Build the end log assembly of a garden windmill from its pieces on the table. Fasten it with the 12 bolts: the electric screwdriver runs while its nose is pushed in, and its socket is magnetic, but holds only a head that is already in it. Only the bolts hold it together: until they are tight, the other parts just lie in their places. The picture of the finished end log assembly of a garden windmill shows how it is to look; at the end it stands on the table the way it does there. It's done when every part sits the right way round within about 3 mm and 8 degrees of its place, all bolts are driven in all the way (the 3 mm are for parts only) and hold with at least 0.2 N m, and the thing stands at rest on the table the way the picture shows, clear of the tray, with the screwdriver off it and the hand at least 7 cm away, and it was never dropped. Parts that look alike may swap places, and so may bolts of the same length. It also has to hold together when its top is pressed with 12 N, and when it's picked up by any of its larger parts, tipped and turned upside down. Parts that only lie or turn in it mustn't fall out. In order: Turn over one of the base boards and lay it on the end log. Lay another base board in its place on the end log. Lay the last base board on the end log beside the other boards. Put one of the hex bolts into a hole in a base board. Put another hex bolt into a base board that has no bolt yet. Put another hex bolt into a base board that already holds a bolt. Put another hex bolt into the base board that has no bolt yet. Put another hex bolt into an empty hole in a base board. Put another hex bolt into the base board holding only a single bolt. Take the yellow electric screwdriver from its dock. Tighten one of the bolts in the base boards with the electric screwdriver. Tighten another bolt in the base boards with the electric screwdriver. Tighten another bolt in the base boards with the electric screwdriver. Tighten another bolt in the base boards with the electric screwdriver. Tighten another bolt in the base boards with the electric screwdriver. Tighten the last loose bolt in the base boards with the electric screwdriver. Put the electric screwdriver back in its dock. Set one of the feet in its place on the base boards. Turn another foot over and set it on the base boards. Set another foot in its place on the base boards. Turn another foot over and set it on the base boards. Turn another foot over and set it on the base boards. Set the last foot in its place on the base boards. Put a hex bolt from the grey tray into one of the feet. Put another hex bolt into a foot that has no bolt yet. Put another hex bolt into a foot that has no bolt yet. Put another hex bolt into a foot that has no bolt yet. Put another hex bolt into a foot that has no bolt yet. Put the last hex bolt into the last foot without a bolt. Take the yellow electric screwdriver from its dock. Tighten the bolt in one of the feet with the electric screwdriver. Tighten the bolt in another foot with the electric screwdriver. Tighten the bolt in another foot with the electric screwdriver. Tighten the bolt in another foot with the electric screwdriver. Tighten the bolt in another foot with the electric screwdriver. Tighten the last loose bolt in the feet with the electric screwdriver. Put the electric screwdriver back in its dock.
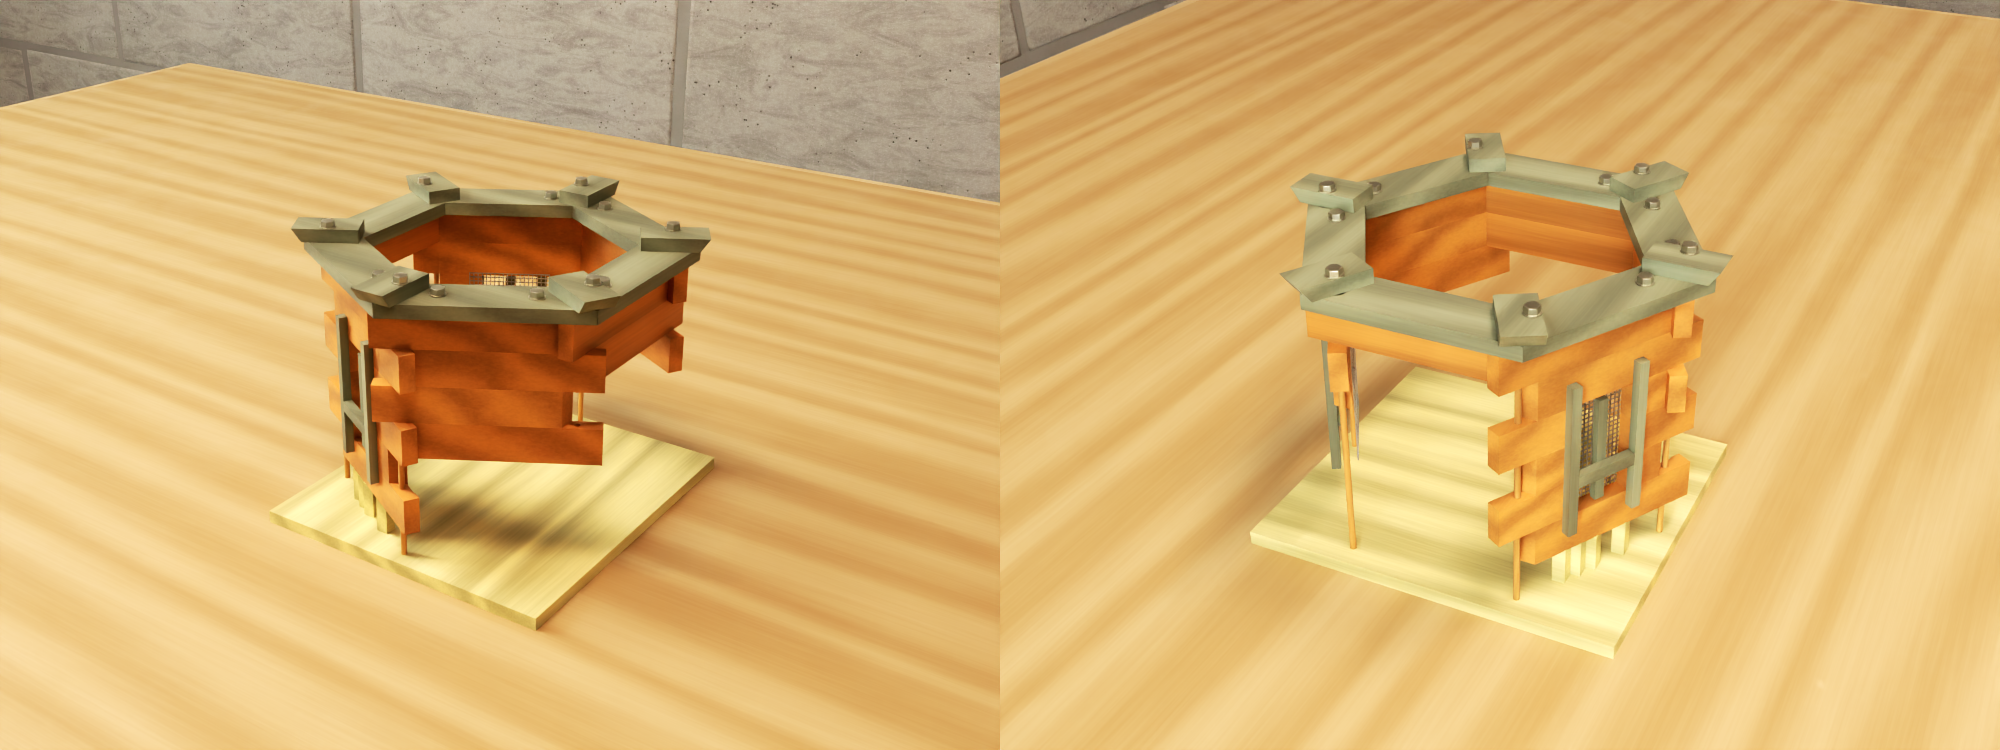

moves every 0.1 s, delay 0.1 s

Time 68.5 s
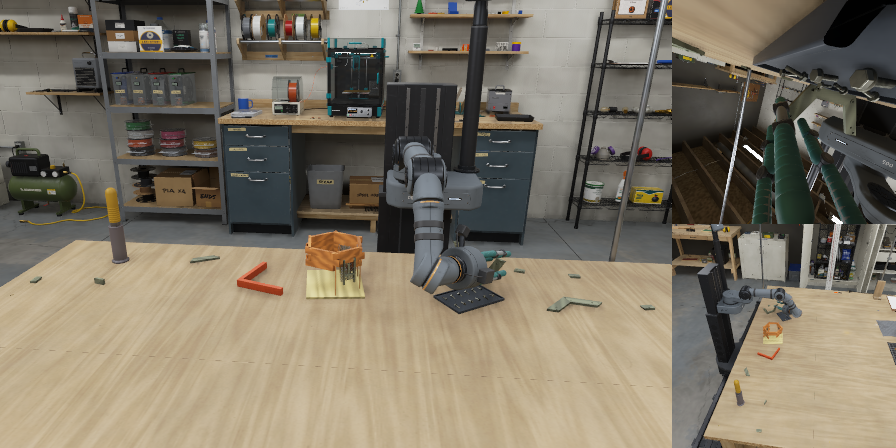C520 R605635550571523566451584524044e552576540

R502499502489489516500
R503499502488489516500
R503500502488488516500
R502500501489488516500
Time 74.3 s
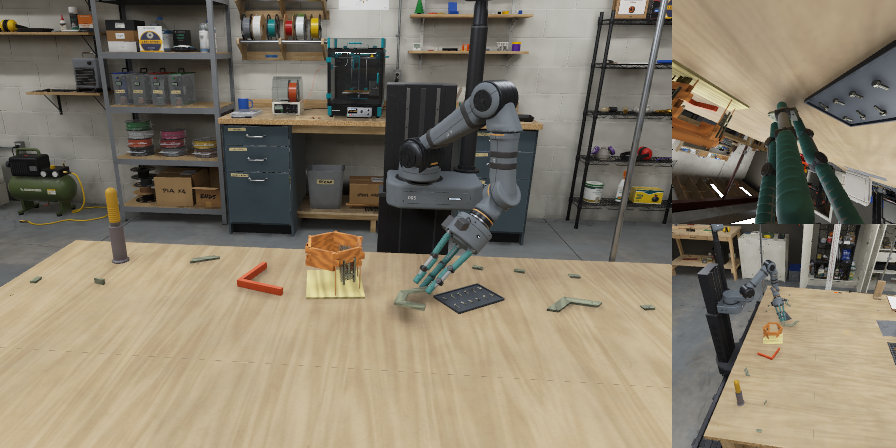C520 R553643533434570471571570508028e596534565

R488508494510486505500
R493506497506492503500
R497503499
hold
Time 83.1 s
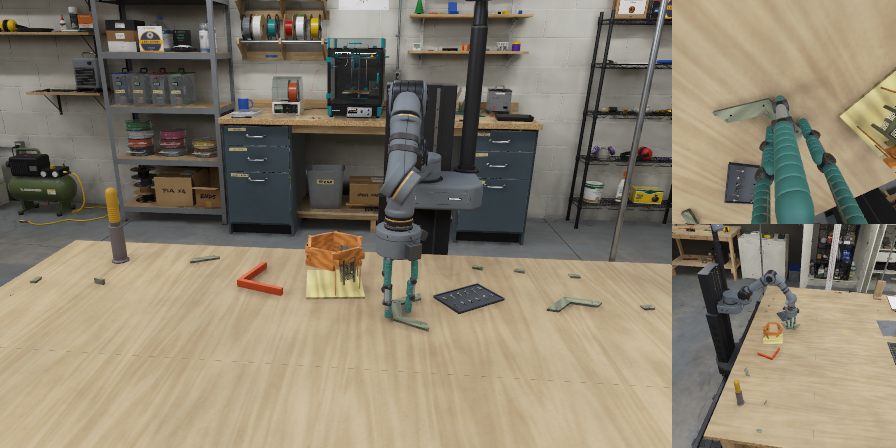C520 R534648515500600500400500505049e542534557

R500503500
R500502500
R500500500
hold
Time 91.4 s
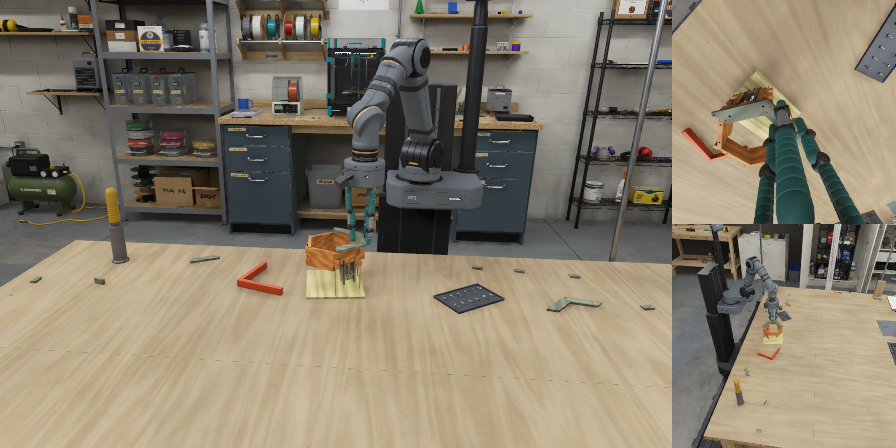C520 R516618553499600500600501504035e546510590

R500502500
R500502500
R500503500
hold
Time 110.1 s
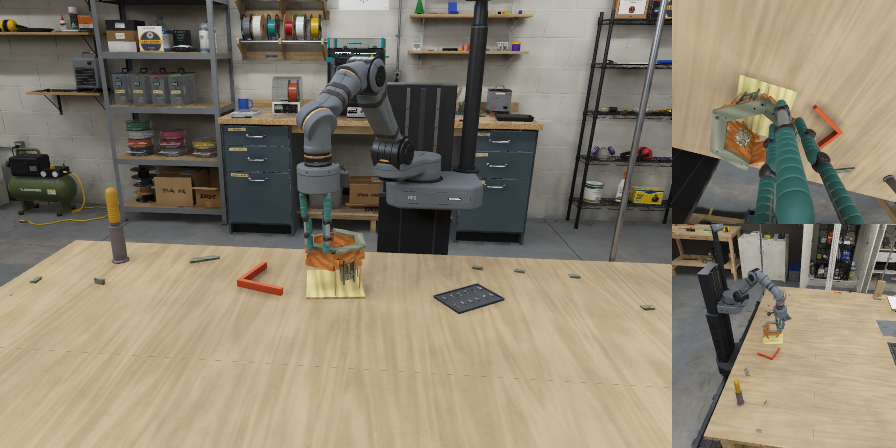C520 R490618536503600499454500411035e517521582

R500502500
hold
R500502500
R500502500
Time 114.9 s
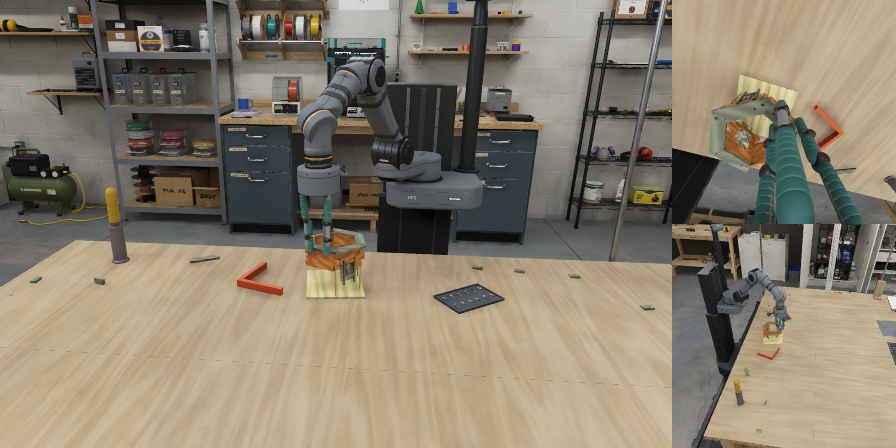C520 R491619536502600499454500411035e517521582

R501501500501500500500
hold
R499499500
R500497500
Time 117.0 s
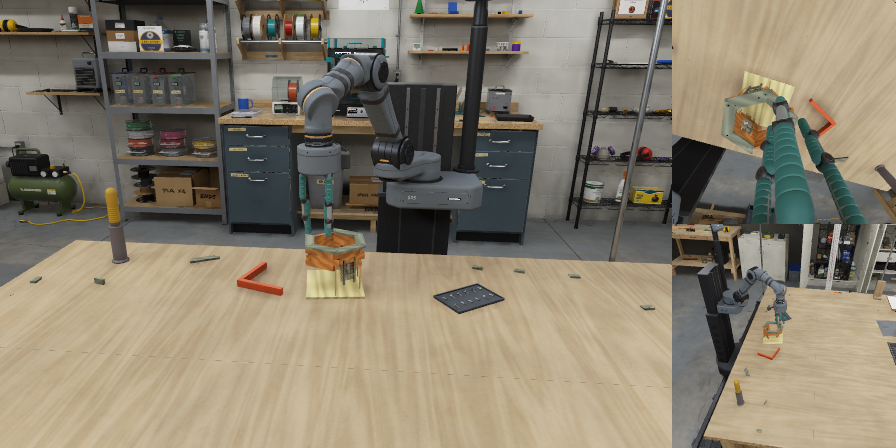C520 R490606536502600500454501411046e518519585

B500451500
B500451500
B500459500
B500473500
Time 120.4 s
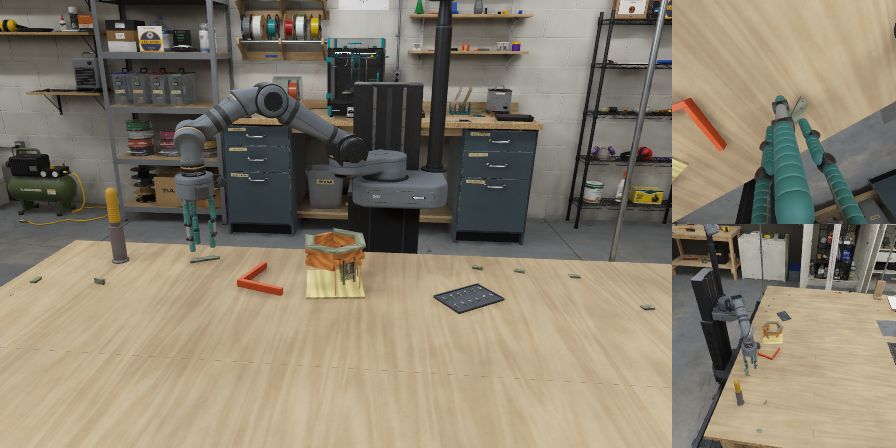C520 R403636582501600500400501501049e453539604

R486510516500509501500
R492506509500505501500
R497502504500503501500
R499500501
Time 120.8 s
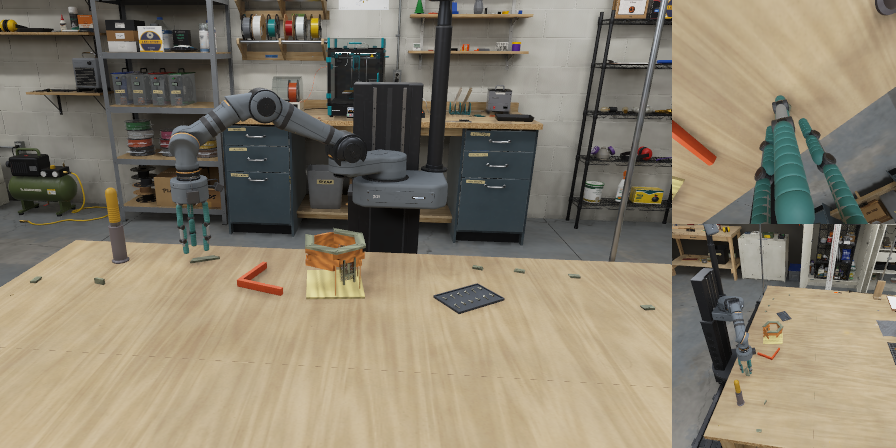C520 R398640588501600500401501513049e448543608

hold
hold
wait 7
R501501500500499500500
R508508502500497500500
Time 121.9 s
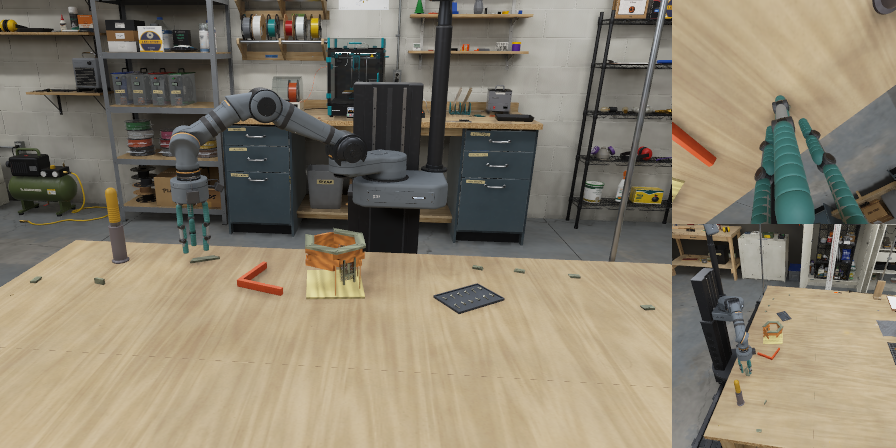C520 R398640588500600500401500514049e448542608

R515515503500495500500
R514519502500496500500
R510518502500497500500
R505511502
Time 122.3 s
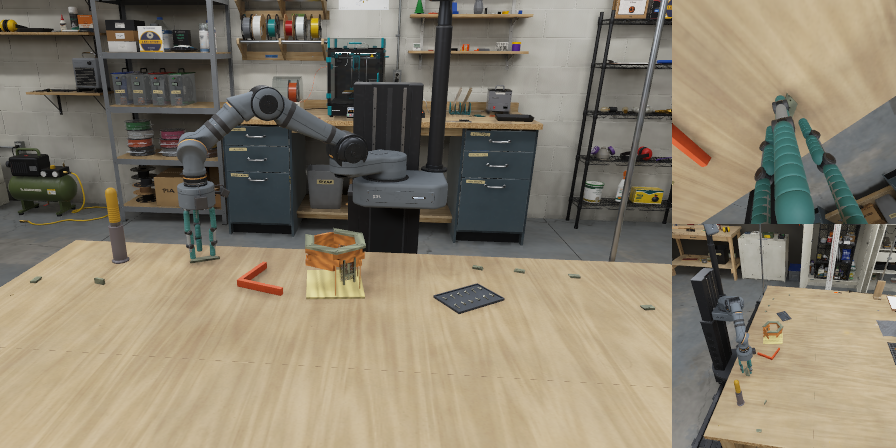C520 R403645589500600500400500508049e450541607

hold
R500500500
hold
hold
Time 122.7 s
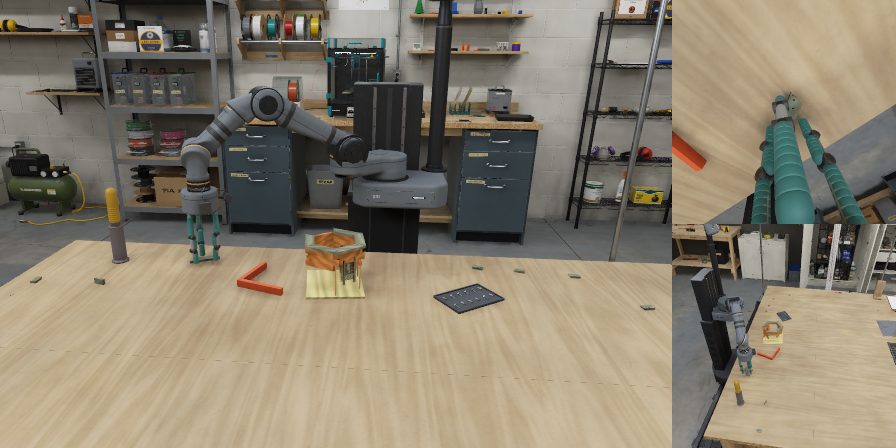C520 R404648590500600500400500507049e450541607

R500501500
R500502500
R500503500
R500503500
R500502500
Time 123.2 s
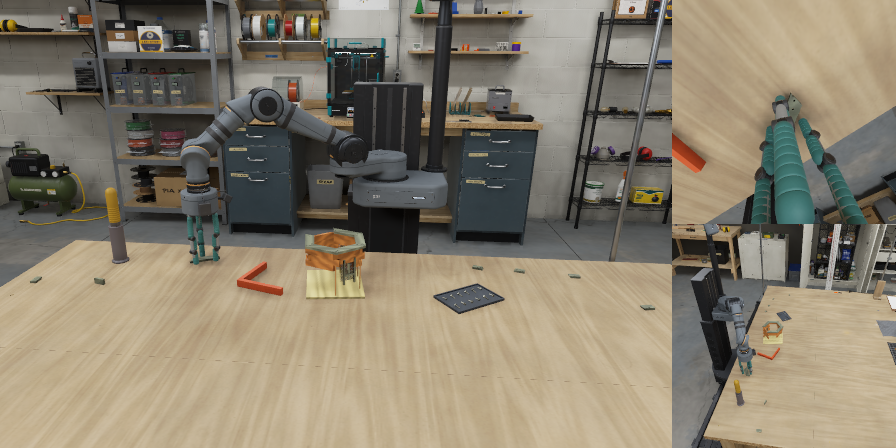C520 R404649590500600500400500507049e449542607

R500502500
R500503500
R500500500
hold
hold
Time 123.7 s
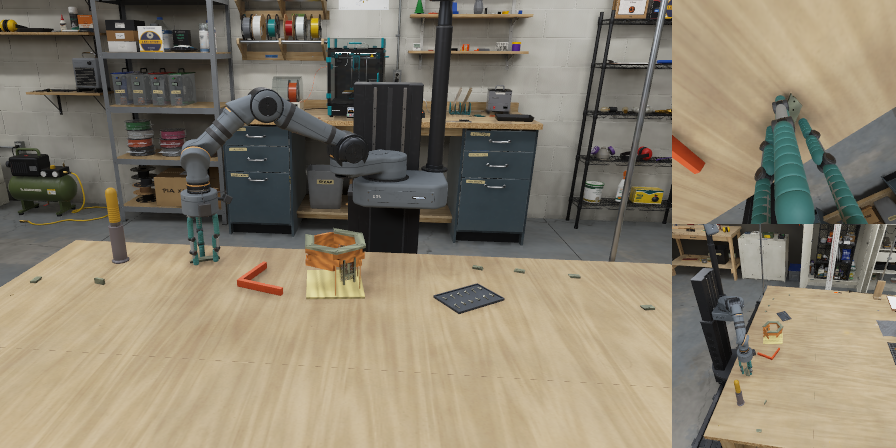C520 R404649590500600500400500507049e449542607

hold
hold
hold
R500500500500500500482
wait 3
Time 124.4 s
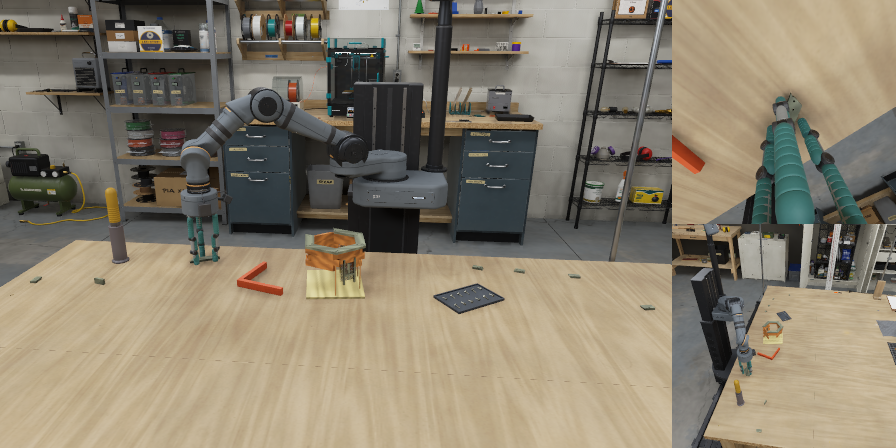C520 R404649590500600500400500507046e449542607

hold
hold
R500500500500500500494
hold
hold
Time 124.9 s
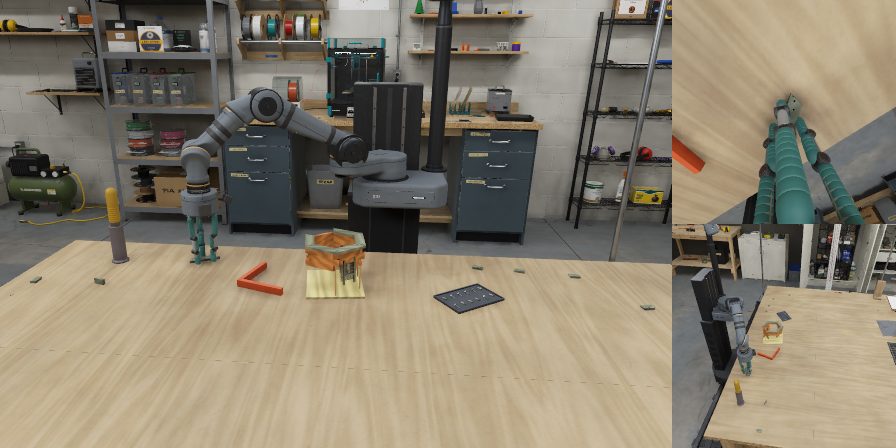C520 R404649590500600500400500507035e449542607

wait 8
R500498500
R500490500500502500500
R503480499500505500500
R513475494500517500500
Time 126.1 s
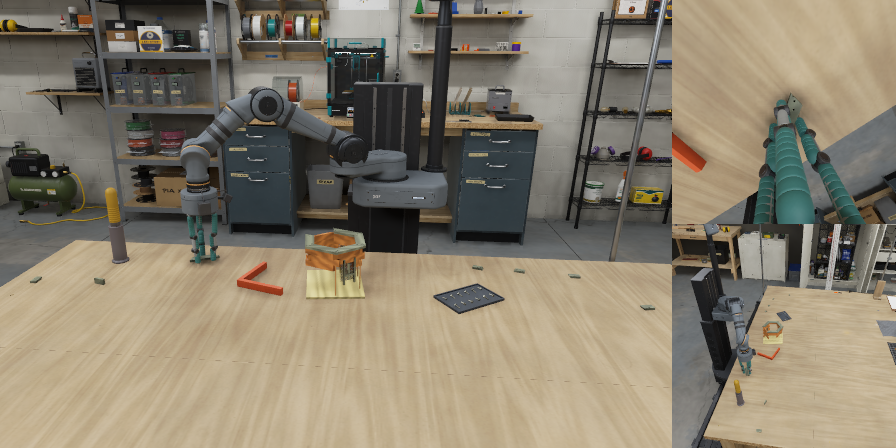C520 R404647590500600500400500508035e450541607

R524473490500530500500
R532473486500538500500
R537475485500541500500
R540476486501542499500
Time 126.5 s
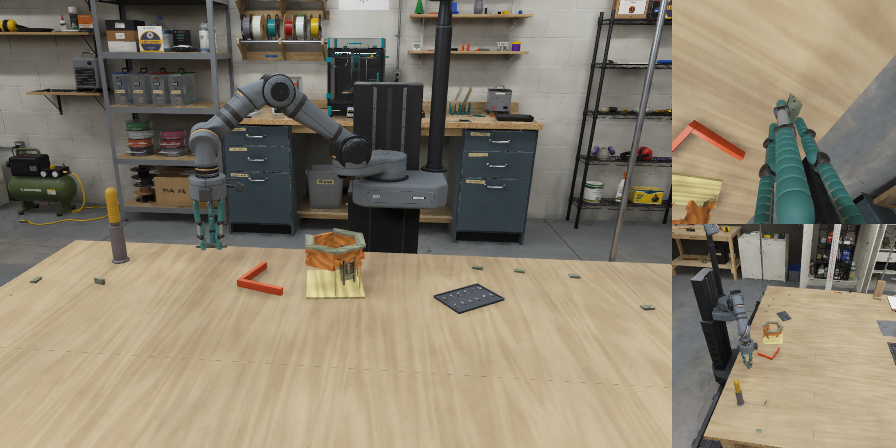C520 R413636586499600499411500546035e460531605

R541476487501542499500
R541476487500542499500
R541476487500542500500
R540476488500542500500
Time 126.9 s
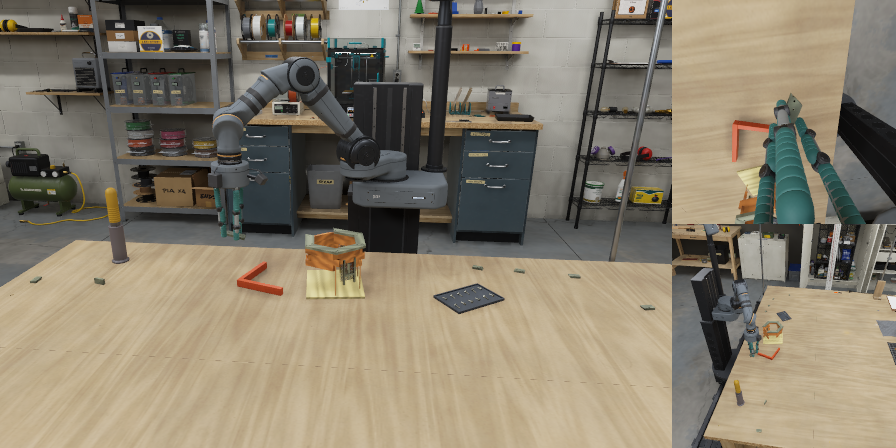C520 R430625579498600499456500590035e477521602

R540475489500542499500
R541476490500543499500
R543478490500543500500
R545481490500542500500
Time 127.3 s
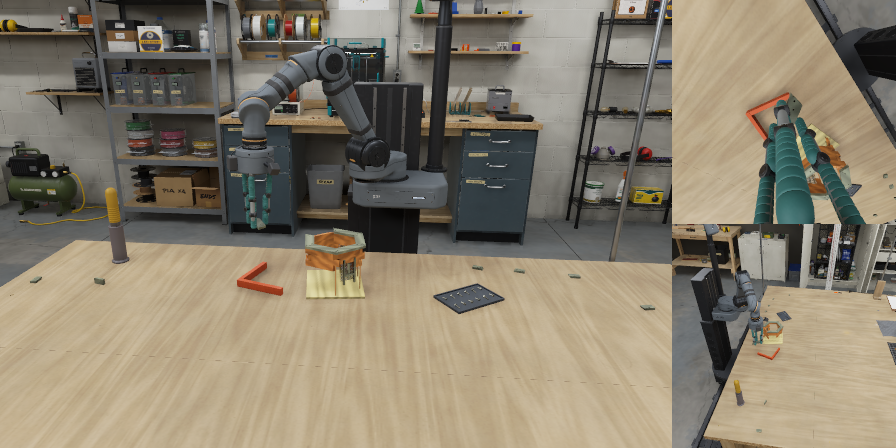C520 R448614574498600499518501598035e495513600

R546485491499542500500
R548492493499542500500
R550497495500542499500
R548499495500541499500
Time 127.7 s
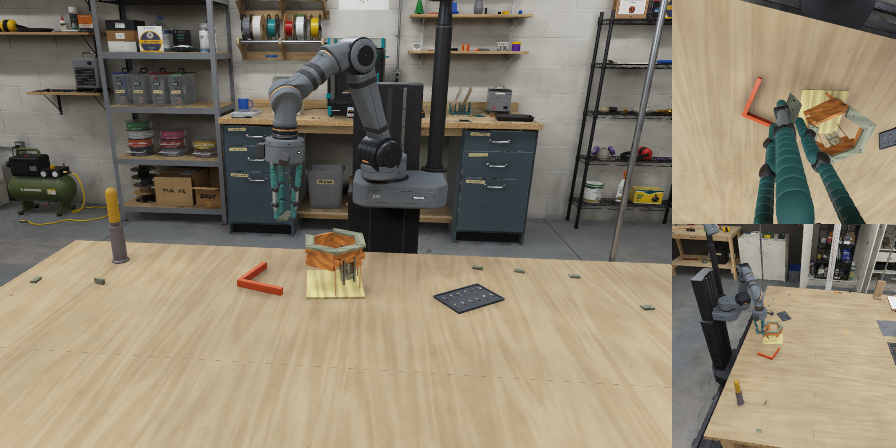C520 R468608570496600499573504568035e514509601

R544502495499539500500
R533510496499533500500
R521517498500525500500
R510518499500514499500
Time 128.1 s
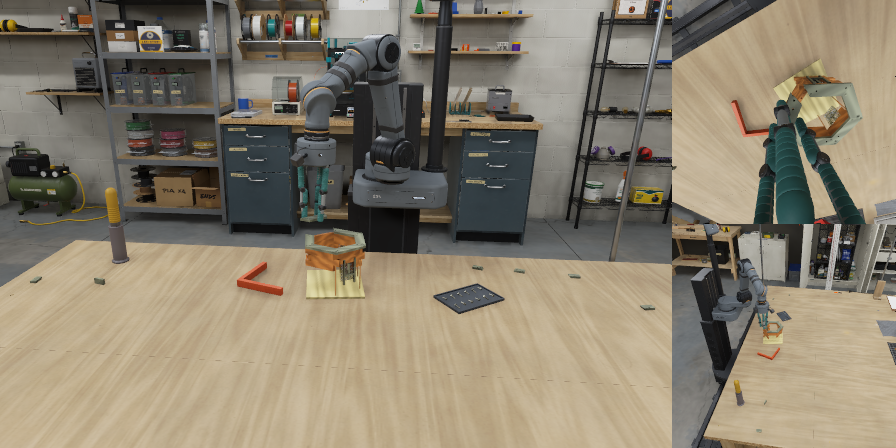C520 R486610568496600499598504517035e528507602

R503514499500505500500
R500508500
hold
hold
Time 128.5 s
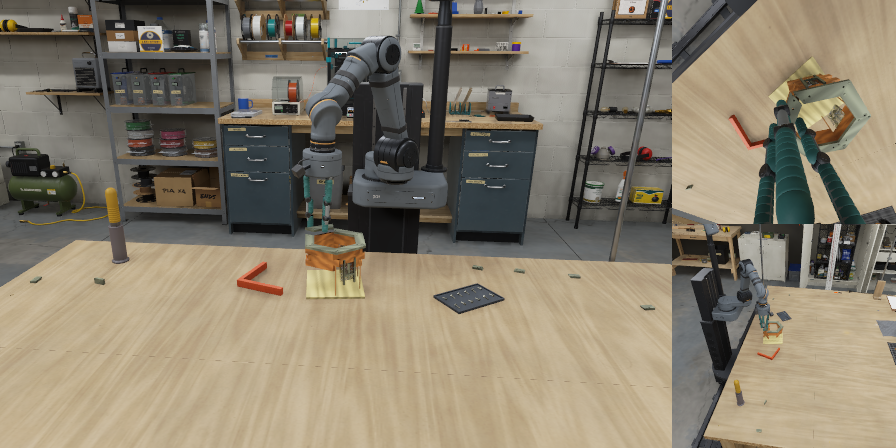C520 R489616568496600500600504505035e528508600

hold
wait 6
R500501500501500498500
R499503500502501497500
R499504500502501497500
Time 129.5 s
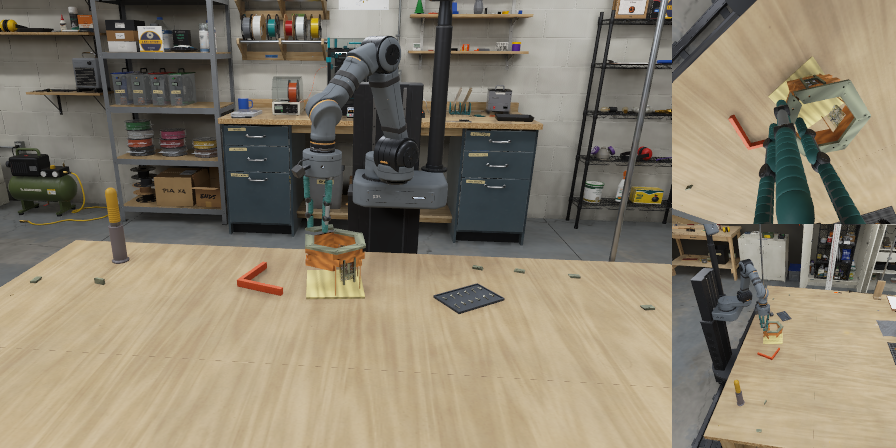C520 R489616568497600500600503505035e527509599

R499503500502500498500
hold
R500501499
hold
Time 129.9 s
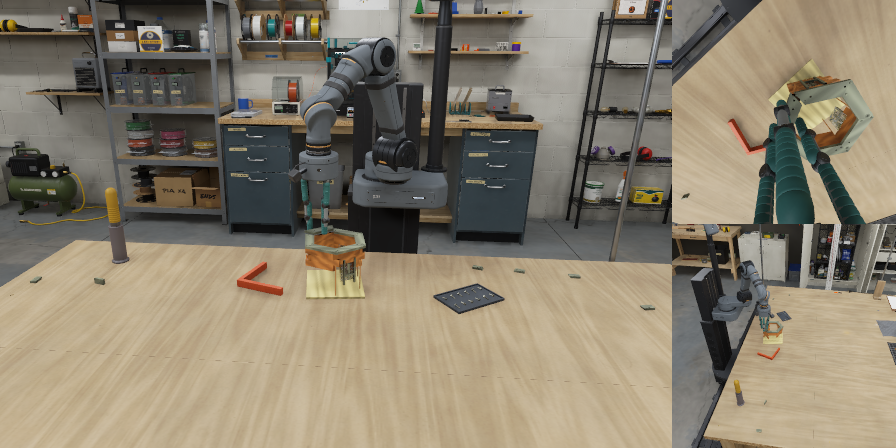C520 R488617568500600503600500504035e524510597

R501502500
R501502500
R501501499
R501501498
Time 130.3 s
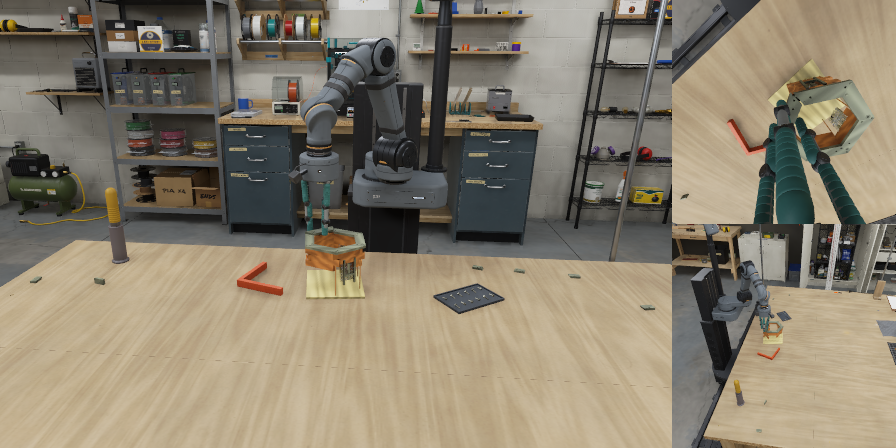C520 R489618567500600503600500504035e524510597

R501501498
R501501499
R501502499
R501503500
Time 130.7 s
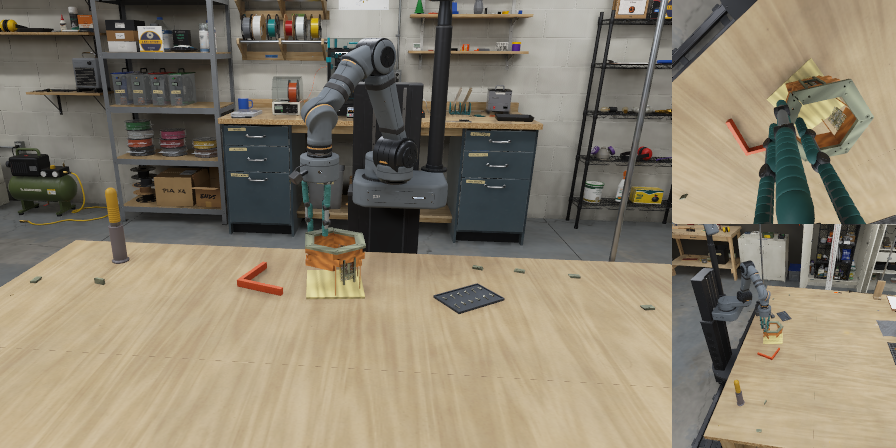C520 R489618567500600503600500504035e524510596

R501503500
R501503500
hold
R501503499
hold
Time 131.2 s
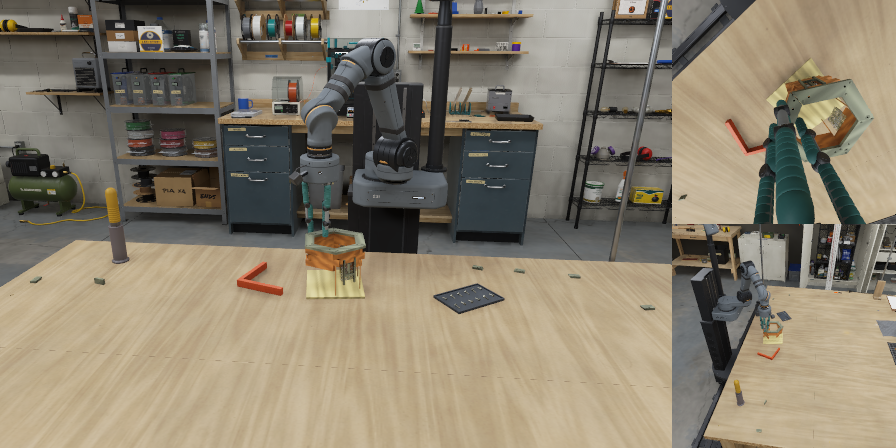C520 R489619567500600503600500504035e524510596

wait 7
R502502499
R502502498
hold
R502501498
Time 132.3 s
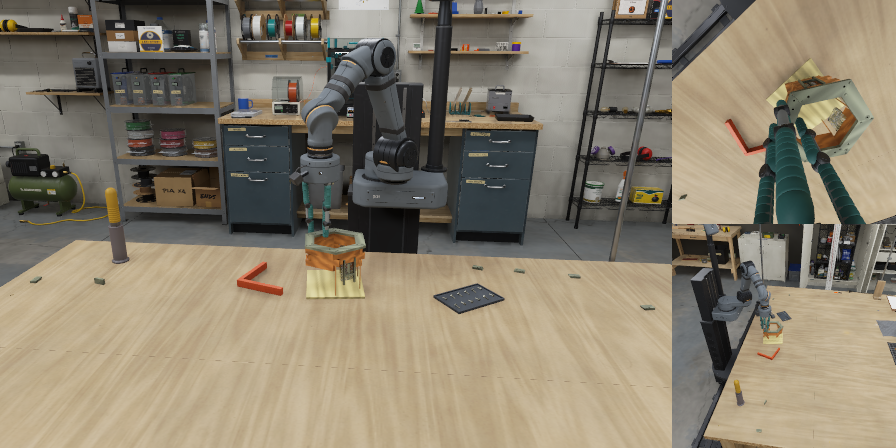C520 R489619566500600503600500504035e524510596

hold
hold
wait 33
R501501500500500500514
R501501500500500500511
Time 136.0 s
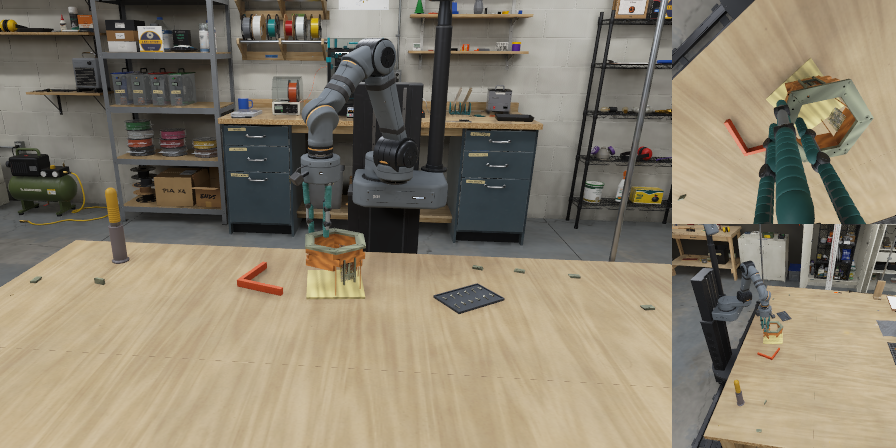C520 R490619566500600503600500504035e524510596

hold
hold
hold
R499498500
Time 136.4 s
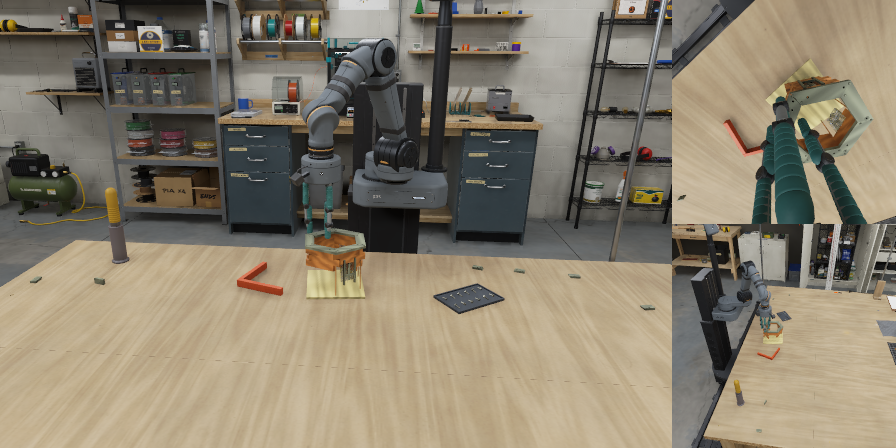C520 R490619566500600503600500504046e525510596

R499496500
R500493500
R501490500500500499468
R506483497500493499500
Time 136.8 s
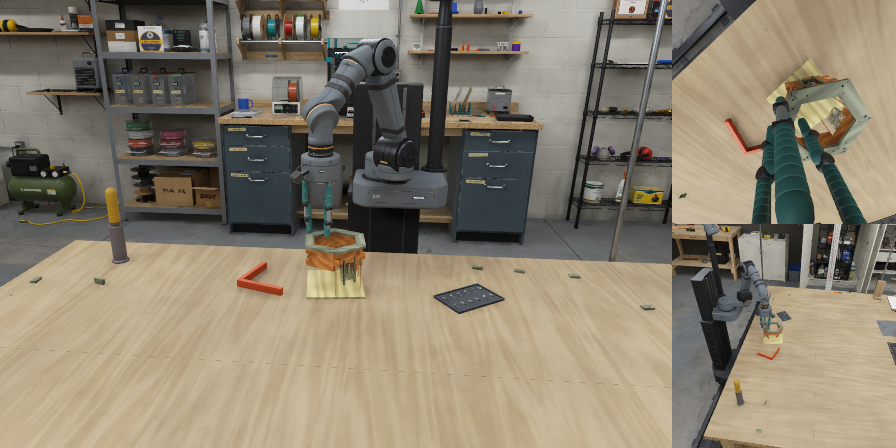C520 R490617566500600503600500504046e525510596

R513477494500484500500
R528481489499474499500
R541492483499465499500
R547499480500459499500
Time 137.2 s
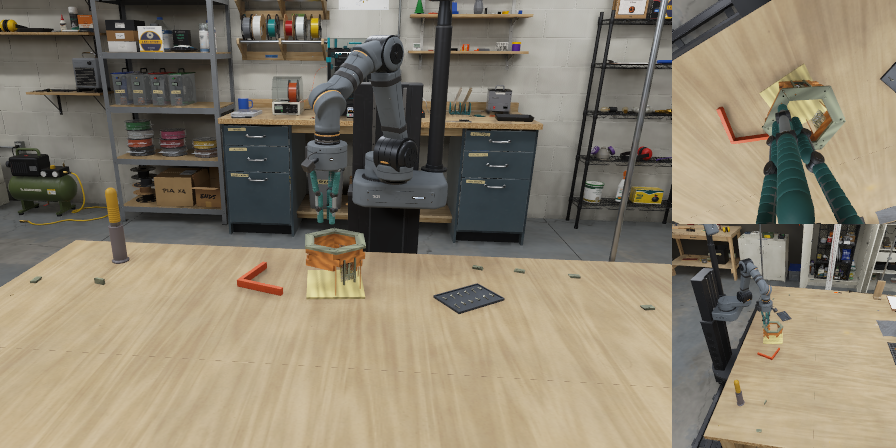C520 R496609563500600502596499527016e531508600

R548500478500458498500
R547500479499457498500
R545500480499457498500
R544499479499456498500
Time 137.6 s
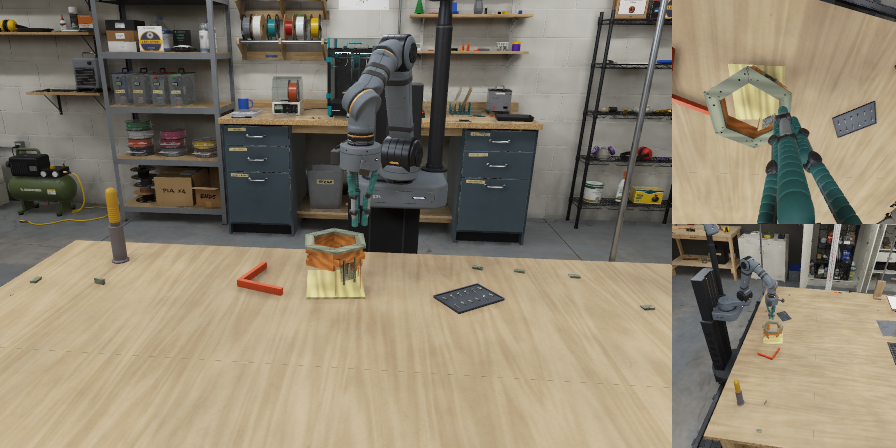C520 R516609554500600502562498579014e540507599

R543499478499456498500
R542504479499456498500
R540511479499456498500
R537520479499456499500
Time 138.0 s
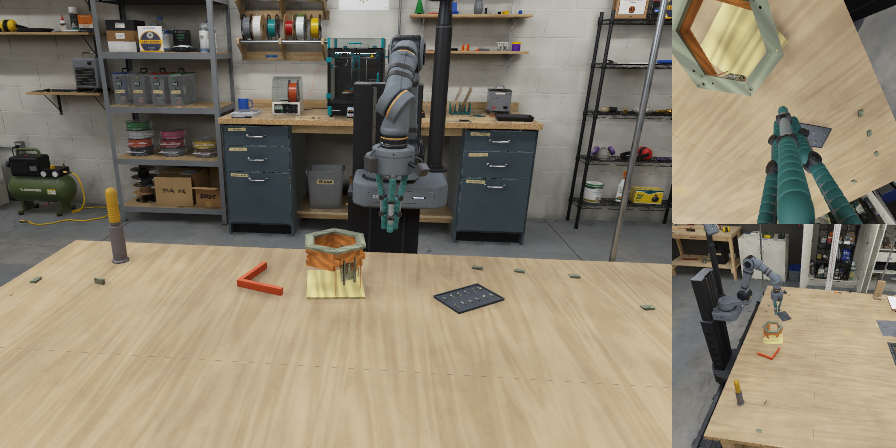C520 R535609545500600502499498600014e546508595

R533527479498456499500
R531530479498456498500
R531531478499456498500
R531530477499457499500
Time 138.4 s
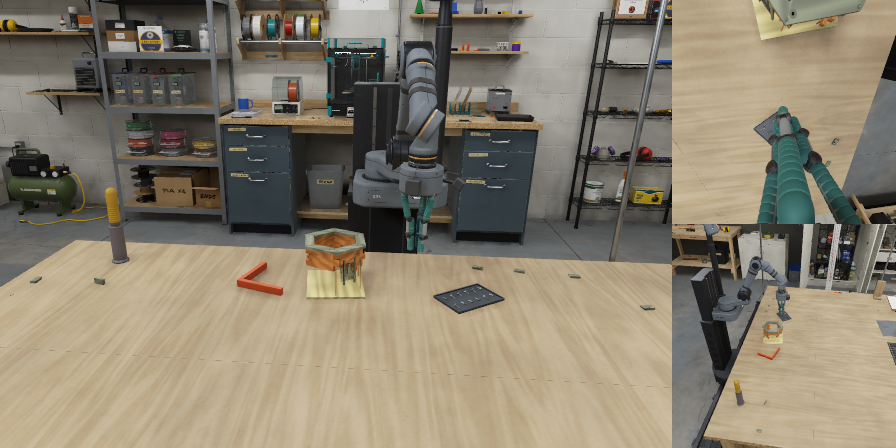C520 R551620536500600501437499577014e551512583

R530529477498458499500
R525525479498463499500
R520520483499470499500
R513516487499480499500
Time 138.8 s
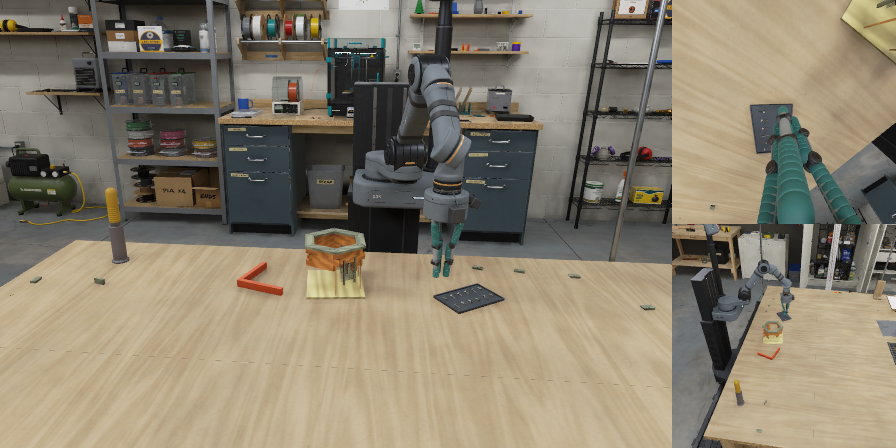C520 R564632526500600501403499526014e557521571

R508513492499489499500
R504508496499495499500
hold
hold
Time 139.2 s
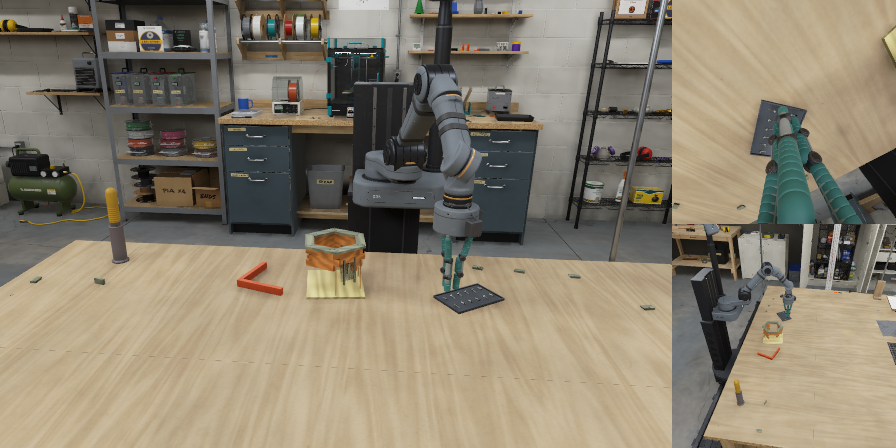C520 R568638522500600501400500505014e559525566

hold
hold
hold
hold
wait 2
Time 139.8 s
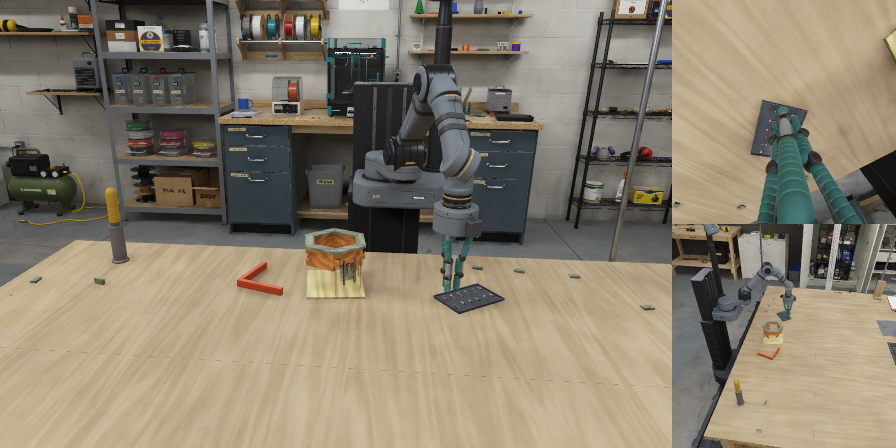C520 R568638522500600500400500505014e559525566

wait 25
R500500500500500500503
R506500502501499501503
R514500505503498502503
R525502509505497503496
R532505513507497504500
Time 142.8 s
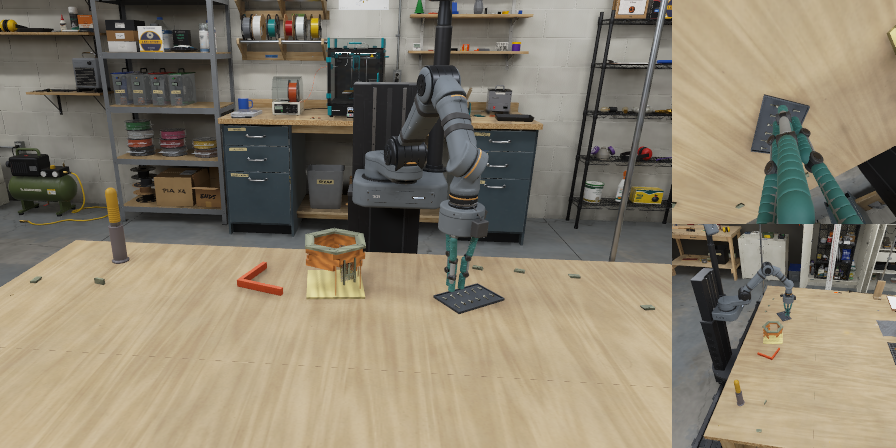C520 R572638524499600503400499503018e561525566

R533506515508497505500
R529507514507497504500
R521508510505497503500
R512509505
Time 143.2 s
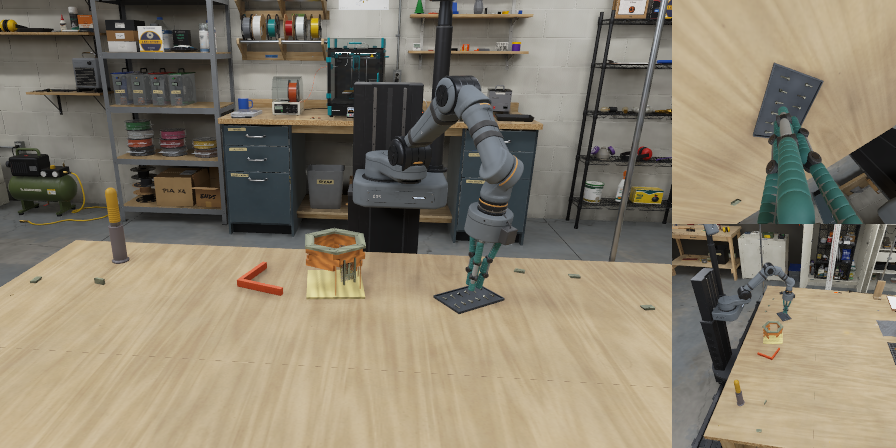C520 R585640530492599514400492498013e573531563

R505507502501500500500
R502503501
hold
hold
hold
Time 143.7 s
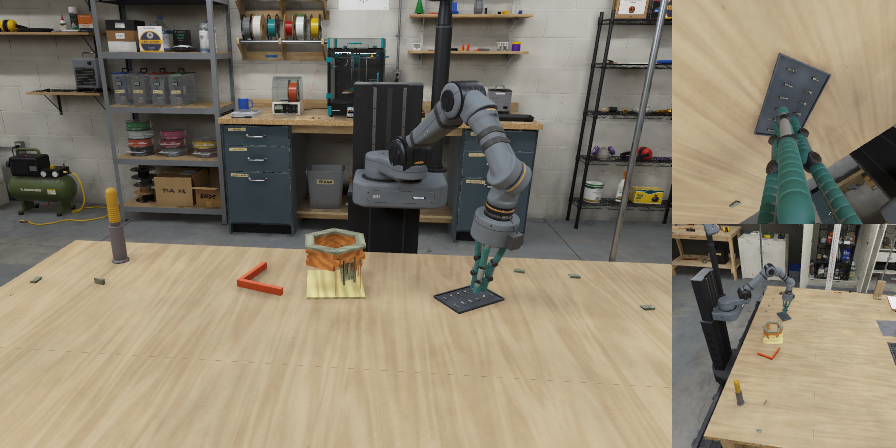C520 R588643530491598515400492497013e576534562

hold
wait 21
R501501500500499501500
R504503501500496501500
R507505503500494500500
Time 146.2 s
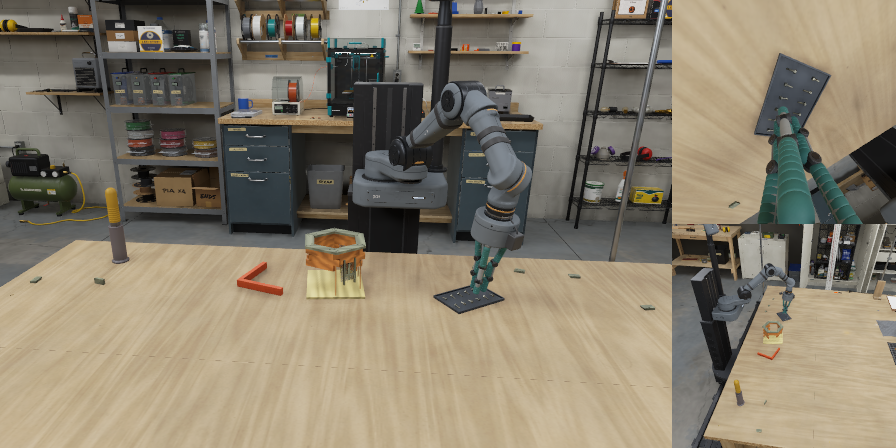C520 R588643530491598515400491496013e576534562

R508505505500494500500
R507504506500495500500
R506504504500497500500
R504503502500498500500
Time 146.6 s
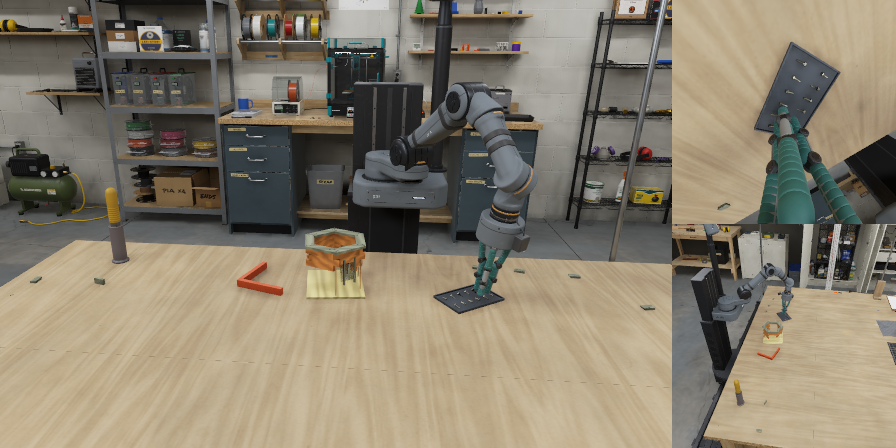C520 R591645533489598514401491487013e579535563

R501504501
hold
hold
hold
